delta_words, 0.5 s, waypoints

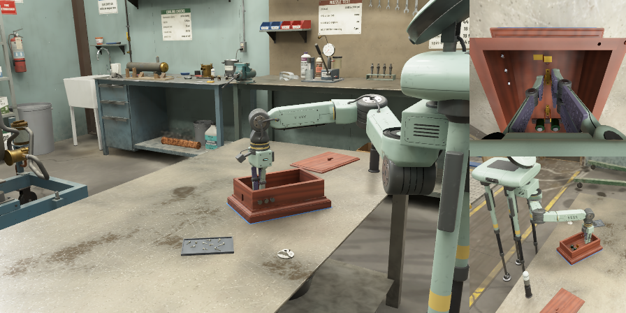R 71 529 1458, 0 100 1, -38 -1 93, 13. Base. Camera 1359, -1 27 96, 100 3 0

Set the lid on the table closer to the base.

R right 0 open 10 B500500500
